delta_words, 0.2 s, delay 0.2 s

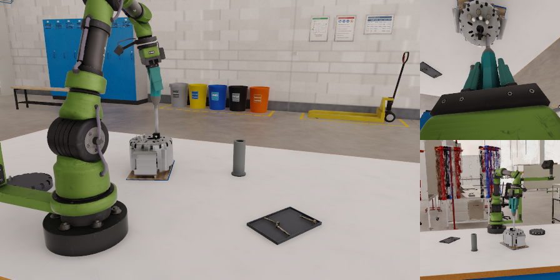R -171 105 1056, 20 98 7, -34 0 94, 36. Camera 383, 0 26 97, 100 -1 0

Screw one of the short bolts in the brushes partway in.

R right 2 near 2 close 10
